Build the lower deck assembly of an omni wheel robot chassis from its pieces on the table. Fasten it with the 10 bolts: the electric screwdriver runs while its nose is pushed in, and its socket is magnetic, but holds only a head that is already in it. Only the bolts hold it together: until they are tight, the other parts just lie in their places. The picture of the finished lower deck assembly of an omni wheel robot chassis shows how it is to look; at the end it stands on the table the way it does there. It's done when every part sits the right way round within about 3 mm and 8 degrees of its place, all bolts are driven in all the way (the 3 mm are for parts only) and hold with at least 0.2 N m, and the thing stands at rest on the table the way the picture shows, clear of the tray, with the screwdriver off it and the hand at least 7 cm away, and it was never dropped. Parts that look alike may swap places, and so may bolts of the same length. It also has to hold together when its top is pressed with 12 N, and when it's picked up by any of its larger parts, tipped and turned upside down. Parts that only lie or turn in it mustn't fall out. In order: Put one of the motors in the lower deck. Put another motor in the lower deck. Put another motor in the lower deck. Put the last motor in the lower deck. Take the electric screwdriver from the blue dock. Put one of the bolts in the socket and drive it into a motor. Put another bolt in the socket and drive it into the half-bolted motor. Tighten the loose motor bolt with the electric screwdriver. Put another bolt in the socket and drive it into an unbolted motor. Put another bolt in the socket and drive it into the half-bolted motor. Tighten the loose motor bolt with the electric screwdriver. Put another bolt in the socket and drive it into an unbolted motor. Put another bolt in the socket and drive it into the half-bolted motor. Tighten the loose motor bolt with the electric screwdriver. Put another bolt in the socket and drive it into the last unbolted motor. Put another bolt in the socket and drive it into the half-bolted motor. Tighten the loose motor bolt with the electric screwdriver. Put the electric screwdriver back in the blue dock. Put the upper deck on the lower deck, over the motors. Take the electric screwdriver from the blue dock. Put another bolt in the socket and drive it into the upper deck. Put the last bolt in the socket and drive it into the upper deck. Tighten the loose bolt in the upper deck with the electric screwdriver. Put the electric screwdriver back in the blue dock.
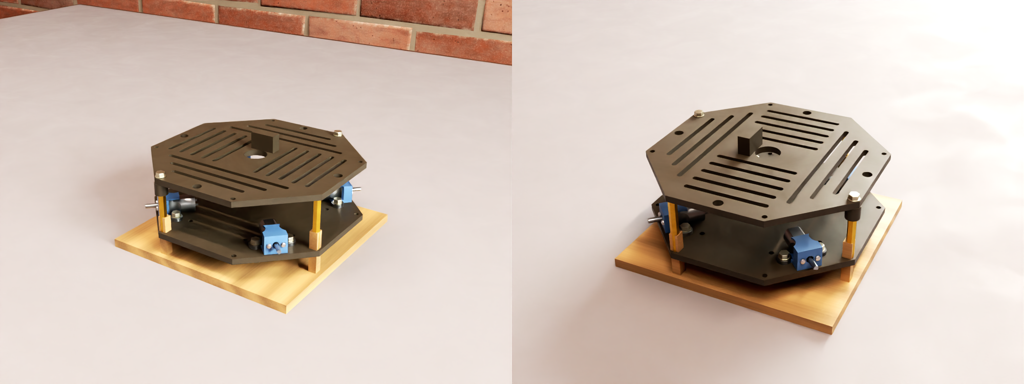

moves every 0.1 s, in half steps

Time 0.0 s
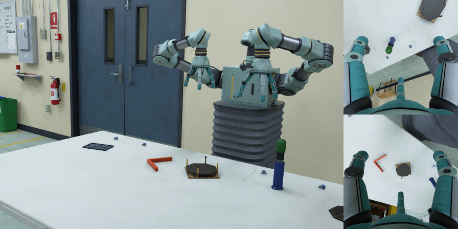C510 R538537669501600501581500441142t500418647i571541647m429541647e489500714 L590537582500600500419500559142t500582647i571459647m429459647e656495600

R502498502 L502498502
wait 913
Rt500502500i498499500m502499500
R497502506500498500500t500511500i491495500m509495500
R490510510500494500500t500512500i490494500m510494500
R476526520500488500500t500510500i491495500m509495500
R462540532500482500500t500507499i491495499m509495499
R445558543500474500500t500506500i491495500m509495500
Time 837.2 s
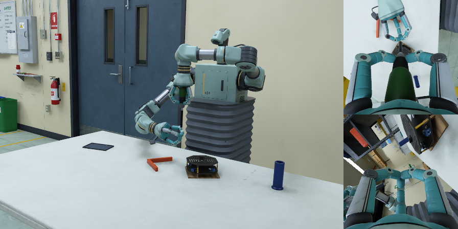C510 R516596641581510442547548574000t500493632i506504633m493504632e465589747 L515557642499600500541500591024t500519632i517490632m483490632e586499630

Lm524509481
hold
hold
hold
hold
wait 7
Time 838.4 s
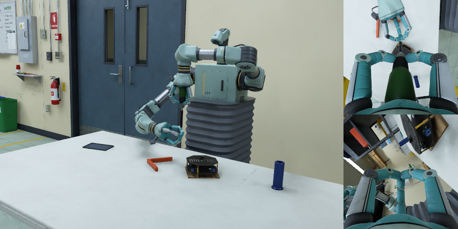C510 R516596641581510442547548574000t500493632i506504633m493504632e465589747 L515557642499600500541500591024t500519632i517490632m483490632e586499630

hold
hold
hold
hold
hold
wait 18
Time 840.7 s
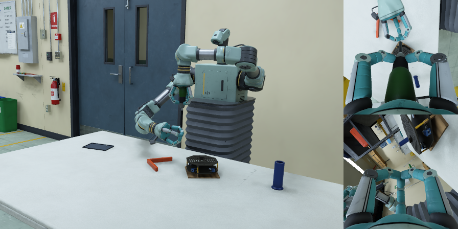C510 R516596641581510442547548574000t500493632i506504633m493504632e465589747 L515557642499600500541500591024t500519632i517490632m483490632e586499630

hold
hold
hold
hold
hold
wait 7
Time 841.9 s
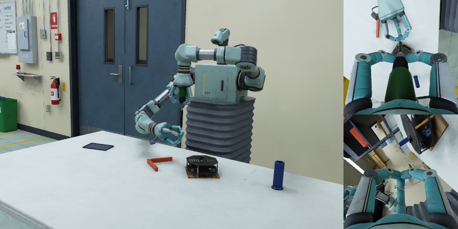C510 R516596641581510442547548574000t500493632i506504633m493504632e465589747 L515557642499600500541500591024t500519632i517490632m483490632e586499630

hold
hold
hold
hold
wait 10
Rt500503498m505497497 L506498499500498500500
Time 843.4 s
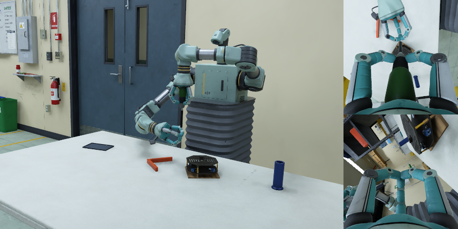C510 R516596641581510442547548574000t500493632i506504633m493504632e465589747 L515557642499600500541500591024t500519632i517490632m483490632e586499630

Rt500500499i499499498m501499498 L513502498500496500500
Rt500495500i504502499m497501500 L526512492500492500500
Rt500494500i505503500m496502500 L543526486500486500500
R499498504502500502500 L561540479500480500500
R490498508506500503500 L576550471502474500500
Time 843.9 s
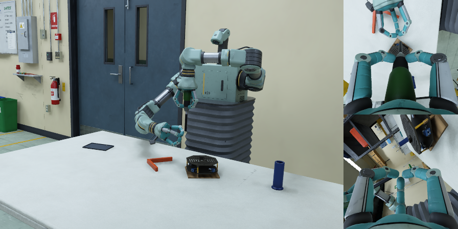C510 R516597641581510442547548574008t500487632i510506633m490506632e465589747 L521561640499600500535500594024t500519632i517490632m483490632e591502627

R474500520513500506500 L589558467502470500500
R453500534525502509500m499501500 L597564467502466500500
R430504550536502513500 L595564469500468500500
R411506563546502516500 L589564471500470500500
R398510571551504519500 L571560476500474500500
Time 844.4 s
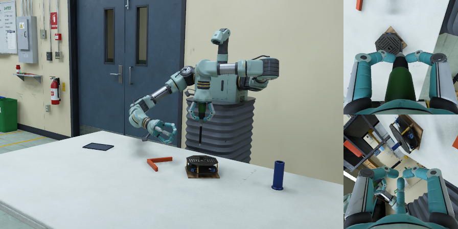C510 R504598649579528445545536582010t500487632i511507633m488507632e456581752 L540575632499600501513499599024t500519632i517490632m483490632e608511620

R391512574553506520500 L554556481500480500500
R391514576555508522500 L535544488500488500500
R390514578555510522500 L519532495
R388512577555510524500 L510518500
R387514575553512524500
